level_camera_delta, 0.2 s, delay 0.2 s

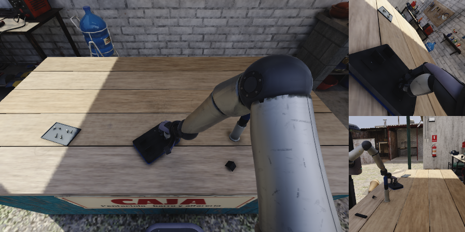R -44 565 356, -9 99 6, -66 -11 75, 0, tips 13 33 104, 20 43 106, 5 44 105, -9 36 47. Base. Head 0 50. Camera 605, 0 77 64, 100 0 0

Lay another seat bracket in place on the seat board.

R499500500504502503500t502509497i499494498m499495498r500499500
